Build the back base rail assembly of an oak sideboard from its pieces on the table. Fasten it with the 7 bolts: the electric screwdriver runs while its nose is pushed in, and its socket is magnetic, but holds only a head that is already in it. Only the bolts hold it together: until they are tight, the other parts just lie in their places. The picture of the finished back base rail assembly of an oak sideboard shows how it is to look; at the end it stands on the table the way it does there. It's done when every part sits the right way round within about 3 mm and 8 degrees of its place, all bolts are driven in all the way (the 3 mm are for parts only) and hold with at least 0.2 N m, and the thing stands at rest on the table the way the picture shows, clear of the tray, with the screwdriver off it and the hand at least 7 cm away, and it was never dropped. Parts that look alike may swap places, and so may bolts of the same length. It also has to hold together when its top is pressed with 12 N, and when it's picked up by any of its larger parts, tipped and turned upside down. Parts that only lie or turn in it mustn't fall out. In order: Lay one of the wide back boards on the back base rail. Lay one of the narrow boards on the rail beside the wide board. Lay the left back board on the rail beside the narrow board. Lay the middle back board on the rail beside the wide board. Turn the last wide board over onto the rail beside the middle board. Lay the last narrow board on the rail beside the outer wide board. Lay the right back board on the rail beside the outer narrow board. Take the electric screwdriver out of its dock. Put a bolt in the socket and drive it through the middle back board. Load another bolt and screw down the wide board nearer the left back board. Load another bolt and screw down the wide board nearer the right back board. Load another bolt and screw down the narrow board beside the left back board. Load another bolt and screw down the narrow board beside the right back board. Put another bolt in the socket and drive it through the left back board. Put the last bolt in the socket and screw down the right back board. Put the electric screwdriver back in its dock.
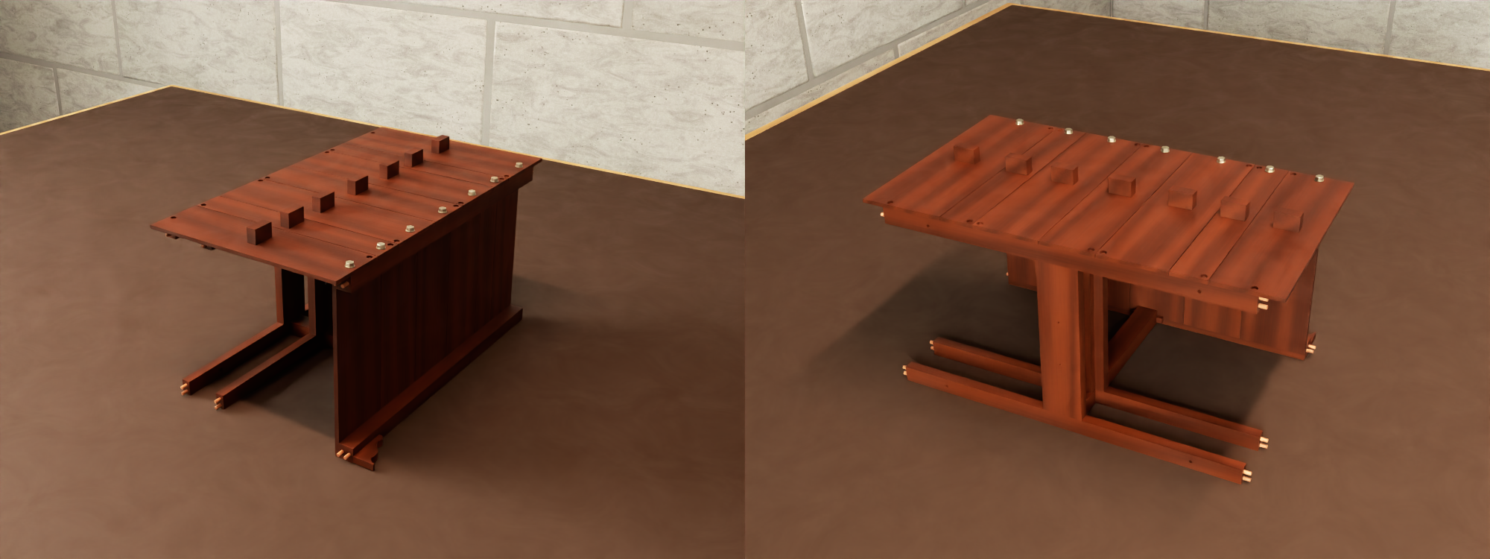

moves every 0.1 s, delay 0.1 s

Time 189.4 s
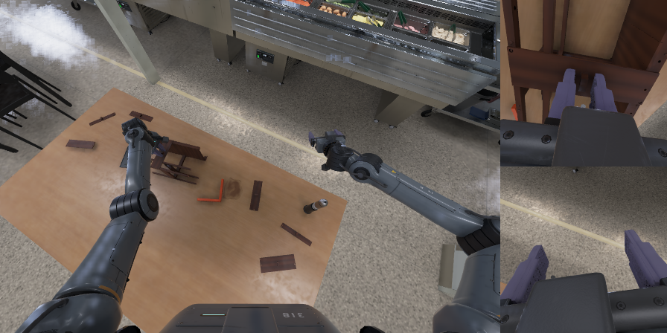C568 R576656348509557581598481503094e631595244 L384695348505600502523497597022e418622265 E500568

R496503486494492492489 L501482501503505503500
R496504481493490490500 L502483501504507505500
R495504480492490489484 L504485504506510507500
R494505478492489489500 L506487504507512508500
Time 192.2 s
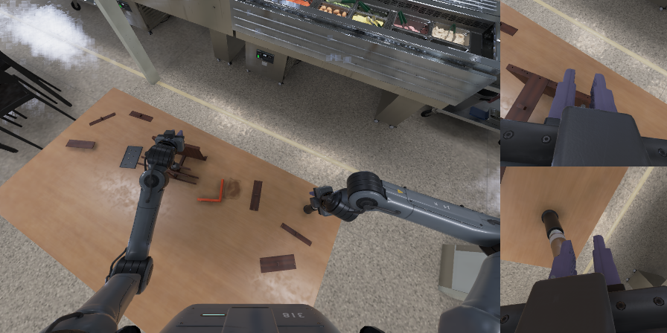C568 R566669281501596529477472593025e633588244 L420657353491561579599513501022e411645220 E500568

R495515476494485496503 Le495498499
R496520476494485497500
R496524476493485497500
R498527476493484497500
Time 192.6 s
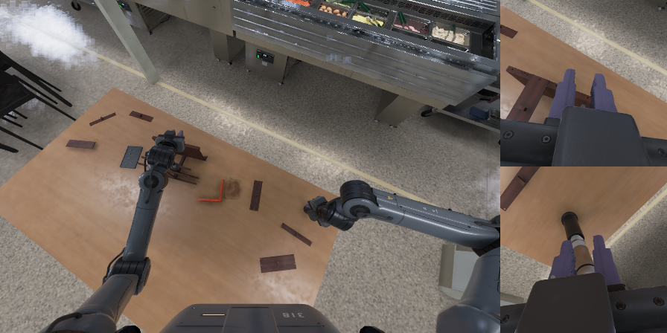C568 R564676271500598519455483588025e632591244 L420657353491561579599514500022e410645220 E500568

R498530476494484498503
R498531477494485499495
R497533477494485499500 L500500500
R496534478495486499500
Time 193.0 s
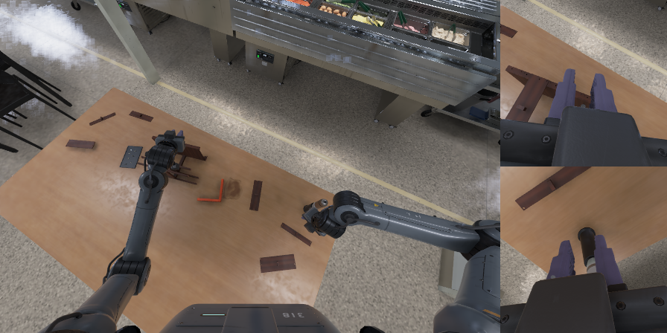C568 R563691260500600508432494574028e630598242 L420657353491561579599514500022e410645220 E500568

R497537479495487499505
R497542482496488499500e492516500
R498543486497490500500
R499539488497492500500
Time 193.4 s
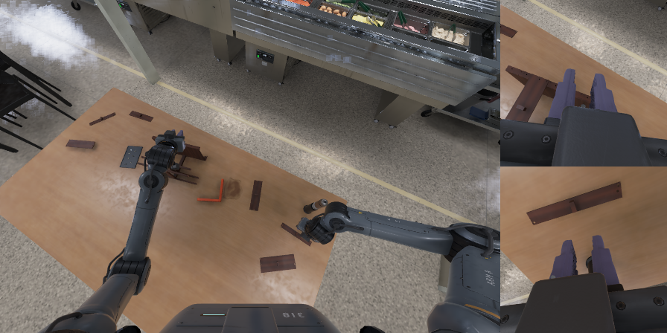C568 R562707253501600502421499562023e628604241 L420657353491561579599514500022e410645220 E500568

R500532489497493500500
R499523493498495500500
R499513497
R500505499
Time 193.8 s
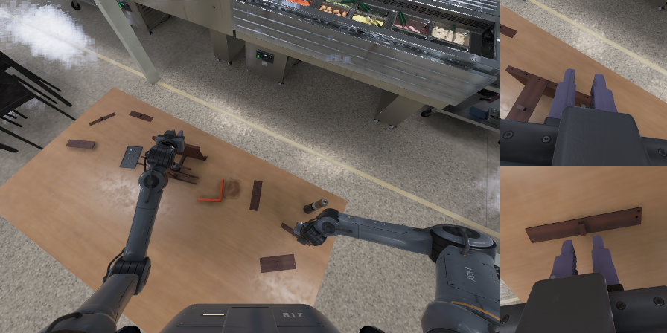C568 R562719250501600499416501554023e624610241 L420657353491561579599514500022e410645220 E500568

hold
L500500500
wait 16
R500501500
R500504499
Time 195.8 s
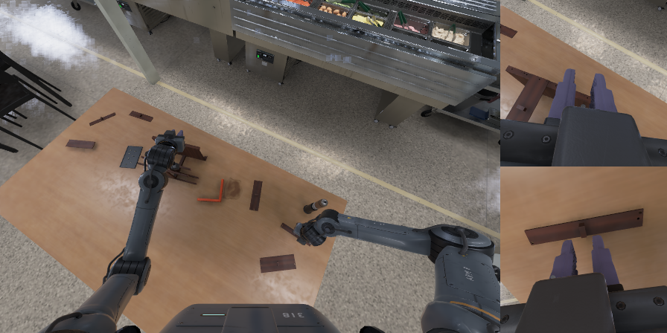C568 R562720250501600499416501554023e624611241 L420657353491561579599514500022e410645220 E500568

R499509499
R499514499
R499517499
R501517499
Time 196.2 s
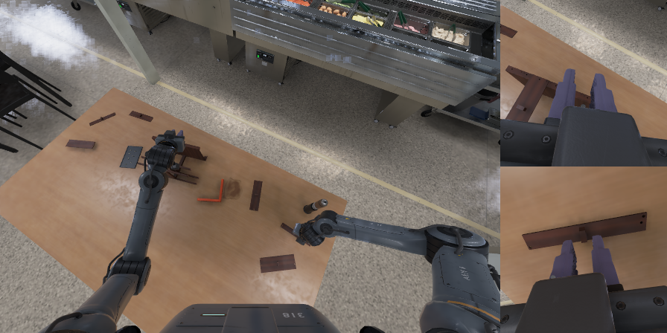C568 R562725249501600499416501554023e622613241 L420657353491561579599514500022e410645220 E500568

R501514499
R500511500
R500507500
R500504500
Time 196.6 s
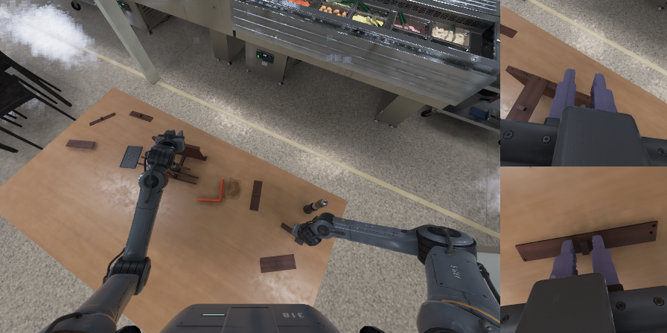C568 R562730249501600499416501554023e620616241 L420657353491561579599514500022e410645220 E500568

R500502500
hold
R500500500500500501478
hold
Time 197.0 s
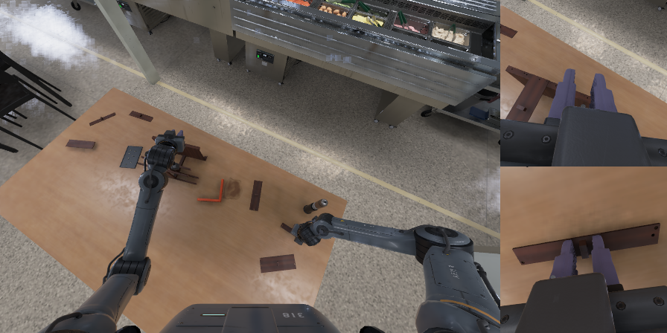C568 R562731249501600499416501555023e620616241 L420657353491561579599514500022e410645220 E500568

hold
hold
hold
hold
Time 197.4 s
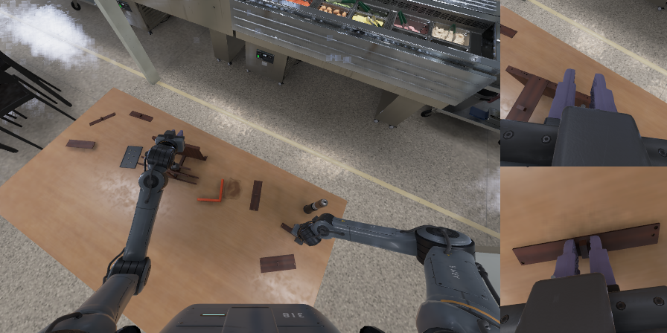C568 R562731249500600499416501555008e620616240 L420657353491561579599514500022e410645220 E500568

hold
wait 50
R500499500
R499496500
R499491500
